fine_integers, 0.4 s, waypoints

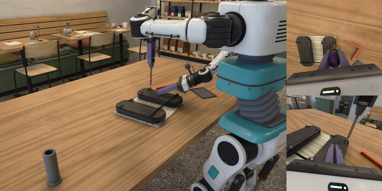R 471 137 59, 64 64 -43, 71 -71 0, 7. L 559 137 214, 0 1 -100, 54 -84 0, 32. Base. Camera -483 880 565, 76 -51 -40, -55 -83 0
47062,13711,5934,-21807,-9062,-13726,733,55891,13667,21360,-30068,-8894,-84,3198,0,0,0

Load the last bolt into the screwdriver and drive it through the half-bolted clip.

47010,13530,5254,-22008,-9074,-13530,866,56193,13667,20623,-30077,-8905,-161,0,-2,2,3
